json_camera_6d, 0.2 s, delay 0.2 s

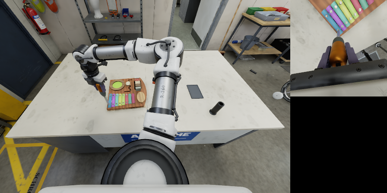R -264 -44 639, 0 61 79, 94 27 -21, 34. Base. Head 0 52. Camera 683, 0 -62 -79
{"arm": {"position": [-0.264, -0.044, 0.639], "rotation": [0.340, -0.743, 0.577, 0.941, 0.266, -0.212], "gripper": 0.034}, "base": [0.000, 0.000, 0.000], "head": [-0.001, 0.907]}

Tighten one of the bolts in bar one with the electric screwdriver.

{"arm": {"position": [-0.263, -0.045, 0.646], "rotation": [0.339, -0.744, 0.576, 0.941, 0.265, -0.211], "gripper": 0.000}, "base": [0.000, 0.000, 0.000], "head": [-0.002, 0.907]}
